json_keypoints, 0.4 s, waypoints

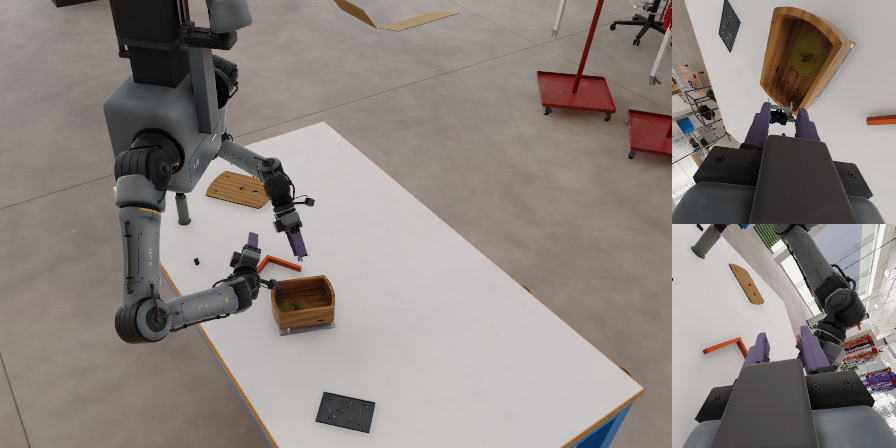R 196 -8 1013, -22 97 -10, 35 18 92, 46. L 330 55 954, 44 -44 -78, -44 65 -62, 37. Base. Camera 693 -1348 2277, -14 76 -64, 98 20 3
{"right": {"points": [221.9, -124.1, 1025.4, 184.1, -13.4, 982.6, 207.4, -1.7, 1043.5]}, "left": {"points": [277.2, 107.8, 1047.4, 317.4, 73.4, 936.0, 342.5, 36.0, 971.3]}, "base": [0.0, 0.0, 0.000]}

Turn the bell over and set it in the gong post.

{"right": {"points": [222.0, -124.3, 1025.5, 184.1, -13.8, 982.6, 207.4, -1.9, 1043.4]}, "left": {"points": [336.9, 37.4, 1030.6, 372.7, 33.4, 915.7, 381.4, 16.1, 920.8]}, "base": [-0.4, 0.3, 0.000]}
